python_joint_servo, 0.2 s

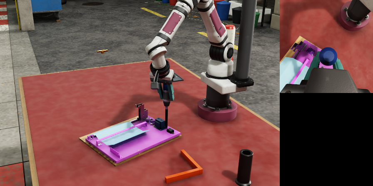R joints -24 28 106 -36 88 138, 277 75 918, -33 -34 -88, -72 70 0, 30. Camera 795 1218 1456, -31 -87 -38, -94 34 -2
arm.servo_j([-0.413, 0.482, 1.842, -0.634, 1.529, 2.403])
arm.gripper.move(0.030)

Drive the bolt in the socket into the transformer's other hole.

arm.servo_j([-0.416, 0.480, 1.840, -0.640, 1.536, 2.405])
arm.gripper.move(0.000)
